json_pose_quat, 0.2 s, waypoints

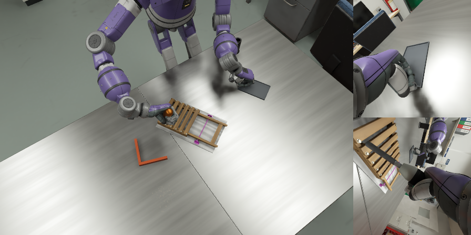R 514 -372 156, 88 23 -42, -28 96 -5, 0, tips 36 65 101, 20 37 70, 5 35 70, -9 32 64. L 456 82 -2, 4 -1 -100, -45 -89 -1, 0, tips 18 -39 104, 19 -55 105, 6 -44 71, -10 -41 63. Base. Camera 899 -590 1100, -39 22 -89, 55 84 -3
{"right": {"position": [0.514, -0.372, 0.156], "rotation": [0.536, -0.130, 0.833, 0.055], "gripper": 0.000, "thumb": [0.036, 0.065, 0.101], "index": [0.020, 0.037, 0.070], "middle": [0.005, 0.035, 0.070], "ring": [-0.009, 0.032, 0.064]}, "left": {"position": [0.456, 0.082, -0.002], "rotation": [0.002, 0.973, -0.230, 0.020], "gripper": 0.000, "thumb": [0.018, -0.039, 0.104], "index": [0.019, -0.055, 0.105], "middle": [0.006, -0.044, 0.071], "ring": [-0.010, -0.041, 0.063]}, "base": [0.000, 0.000, 0.000]}

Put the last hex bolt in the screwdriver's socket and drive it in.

{"right": {"position": [0.513, -0.373, 0.157], "rotation": [0.533, -0.130, 0.834, 0.055], "thumb": [0.034, 0.070, 0.098], "index": [0.021, 0.046, 0.055], "middle": [0.005, 0.045, 0.056], "ring": [-0.011, 0.044, 0.054]}, "left": {"position": [0.458, 0.086, -0.004], "rotation": [-0.001, 0.985, -0.171, 0.020], "gripper": 0.001, "thumb": [0.017, -0.035, 0.106], "index": [0.018, -0.059, 0.108], "middle": [0.006, -0.044, 0.073], "ring": [-0.010, -0.040, 0.066]}}
